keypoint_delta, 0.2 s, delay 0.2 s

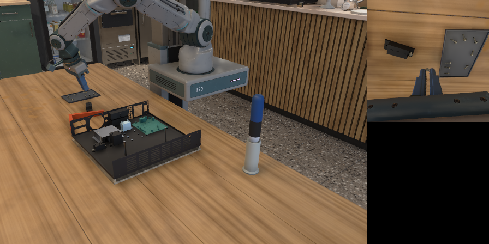R -413 471 1317, 22 95 23, -70 -2 71, 6. Base. Camera 1304, 0 43 90, 100 0 0

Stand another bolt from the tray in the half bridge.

R519495495466511457490511457 B500500500
